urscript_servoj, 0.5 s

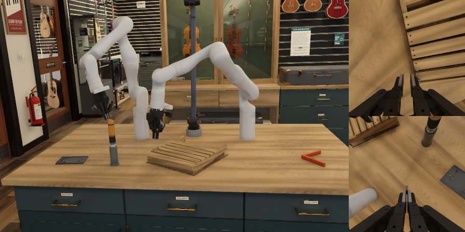R joints -38 11 0 116 -13 63 87, 326 -455 212, 0 25 -97, 67 -72 -18, 2. L joints 30 55 -51 73 42 65 141, 396 -169 128, 1 -12 -99, 68 73 -8, 14. Camera 2002 176 633, -96 -14 -24, -14 99 -4
servoj([-0.6623, 0.1940, -0.0056, 2.0191, -0.2271, 1.0911, 1.5173]) # right
rq_move(250) # right
servoj([0.5315, 0.9601, -0.8951, 1.2718, 0.7326, 1.1297, 2.4600]) # left
rq_move(213) # left

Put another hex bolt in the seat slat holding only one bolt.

servoj([-0.7305, 0.2218, -0.0731, 2.0815, -0.3765, 1.1544, 1.9169]) # right
rq_move(255) # right
servoj([0.4484, 0.9480, -1.0056, 1.4208, 0.8137, 0.9423, 2.6846]) # left
